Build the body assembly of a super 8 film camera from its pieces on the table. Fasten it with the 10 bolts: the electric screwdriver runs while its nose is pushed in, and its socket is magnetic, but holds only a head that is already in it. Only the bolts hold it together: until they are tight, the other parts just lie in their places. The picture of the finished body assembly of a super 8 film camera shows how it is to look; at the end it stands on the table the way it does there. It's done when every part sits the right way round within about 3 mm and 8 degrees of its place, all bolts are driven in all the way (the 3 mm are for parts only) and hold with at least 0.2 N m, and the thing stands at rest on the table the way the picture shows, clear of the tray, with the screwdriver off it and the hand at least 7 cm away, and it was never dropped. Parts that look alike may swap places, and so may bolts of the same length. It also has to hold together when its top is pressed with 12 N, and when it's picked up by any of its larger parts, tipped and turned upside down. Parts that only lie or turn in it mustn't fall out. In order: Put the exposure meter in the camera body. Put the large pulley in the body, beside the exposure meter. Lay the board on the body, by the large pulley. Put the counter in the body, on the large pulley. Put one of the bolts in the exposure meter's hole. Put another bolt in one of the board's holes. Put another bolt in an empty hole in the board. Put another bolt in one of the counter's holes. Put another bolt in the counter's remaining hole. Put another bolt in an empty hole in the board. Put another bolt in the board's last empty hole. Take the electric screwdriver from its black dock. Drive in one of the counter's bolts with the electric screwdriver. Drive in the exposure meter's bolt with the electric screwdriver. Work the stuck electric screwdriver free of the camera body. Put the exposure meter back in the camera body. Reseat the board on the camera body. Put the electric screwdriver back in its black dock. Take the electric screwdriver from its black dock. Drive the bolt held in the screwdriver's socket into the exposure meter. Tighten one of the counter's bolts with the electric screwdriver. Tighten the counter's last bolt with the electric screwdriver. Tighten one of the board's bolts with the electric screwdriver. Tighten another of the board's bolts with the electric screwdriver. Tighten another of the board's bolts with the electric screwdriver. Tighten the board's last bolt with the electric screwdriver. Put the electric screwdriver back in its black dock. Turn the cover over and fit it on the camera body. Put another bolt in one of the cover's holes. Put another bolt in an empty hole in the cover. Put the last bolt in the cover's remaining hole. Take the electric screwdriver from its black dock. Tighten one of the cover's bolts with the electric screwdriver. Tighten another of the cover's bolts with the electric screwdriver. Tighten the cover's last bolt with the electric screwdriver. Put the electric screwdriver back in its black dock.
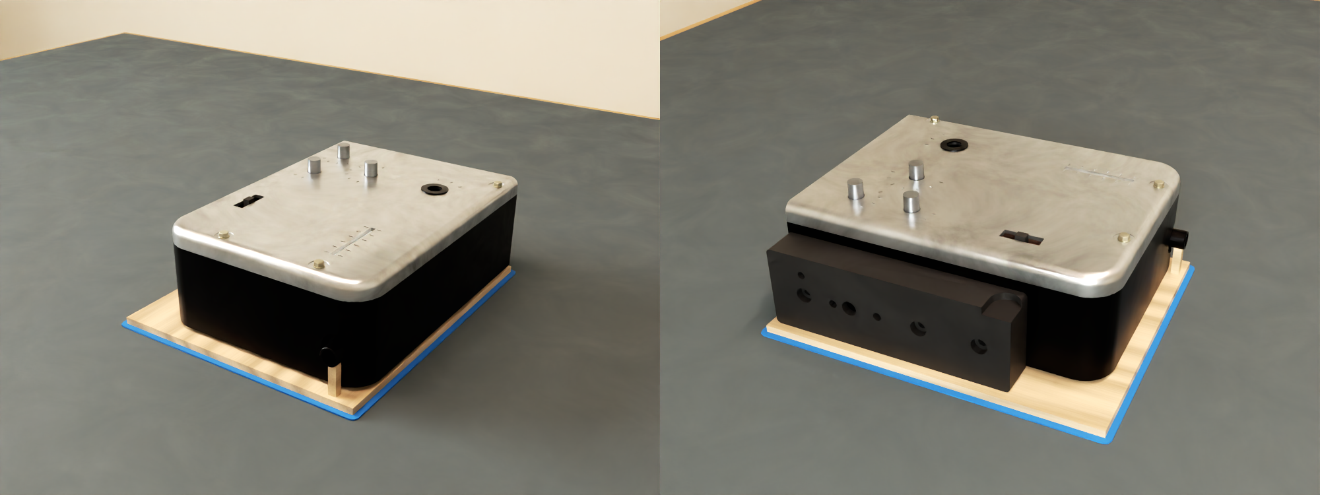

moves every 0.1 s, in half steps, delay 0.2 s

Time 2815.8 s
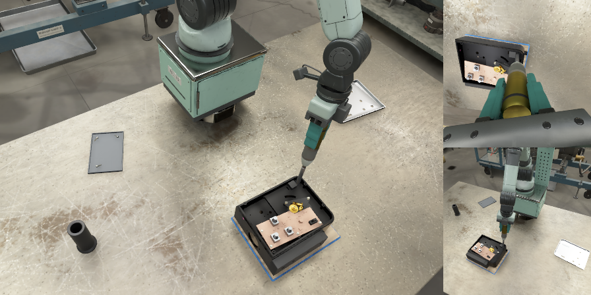C553 R567652370500599484564512575033e529532418

R498500504
R494500499502500496500
R493500497504500495500
R491502494506500494500
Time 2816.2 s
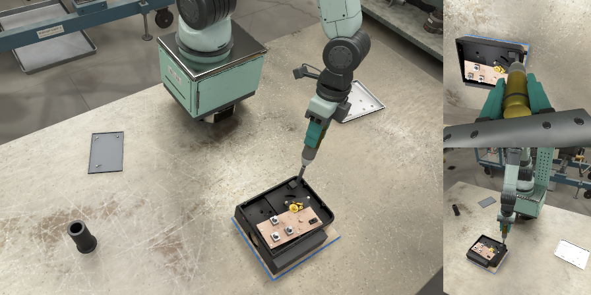C553 R567652371500599484565512575033e529532418

R495500496503500498500
R494498499
hold
R498500504497500499500
